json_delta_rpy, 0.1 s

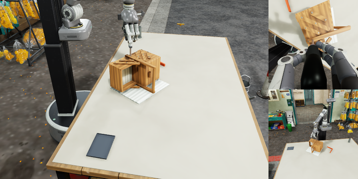R 466 -377 312, -1 -1 -100, 41 -91 0, 19, tips 0 -23 175, 30 16 177, 0 19 177, -30 95 176. Base. Camera 486 -1762 855, 1 84 -55, 100 -1 0

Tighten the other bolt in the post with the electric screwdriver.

{"arm": {"position": {"x": 0.3, "y": 0.1, "z": -0.5}, "grip": 0.03}}
